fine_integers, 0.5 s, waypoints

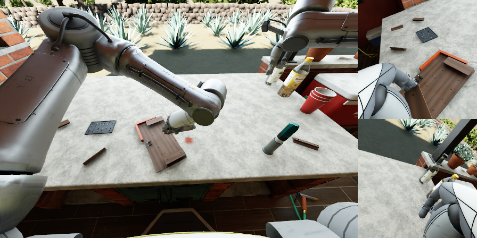R 622 -414 317, 0 0 -100, 76 -65 0, 30, tips 14 19 123, 16 83 123, 7 47 80, -11 44 71. L 472 -27 139, 26 -13 -96, 9 -98 15, 99, tips 9 7 134, 26 -109 136, 6 -108 136, -11 -47 60. Base. Camera 136 -6 545, 69 -3 -72, -4 -100 0
62226,-41384,31688,-28478,-13216,-16,3015,1441,1867,12258,1640,8287,12301,698,4715,8006,-1095,4358,7146,47207,-2696,13946,29721,1592,3827,9895,921,668,13399,2563,-10895,13556,649,-10798,13627,-1104,-4654,6032,0,0,0

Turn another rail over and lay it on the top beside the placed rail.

62218,-41387,31701,-28476,-13214,-18,3005,1469,1857,12263,1637,8288,12297,699,4716,8015,-1093,4358,7154,44618,1078,8619,30708,5787,708,8388,524,-646,13592,2481,-10243,13662,732,-10288,13643,-1059,-4663,6018,2,-1,-2
